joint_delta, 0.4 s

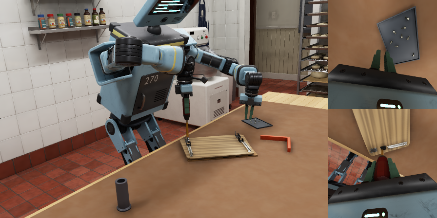R joints 130 32 -109 127 95 -74 49, 363 -105 947, 0 1 -100, 69 -72 0, 30. L joints 74 54 -61 102 73 -91 -22, 457 311 808, -9 -5 -99, 89 44 -11, 12. Torso joints 429. Base. Camera 1174 -1157 1352, -64 71 -29, 75 65 -6

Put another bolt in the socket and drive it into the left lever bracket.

R502500502500502499500470 L474527504523435541415500 B500500500
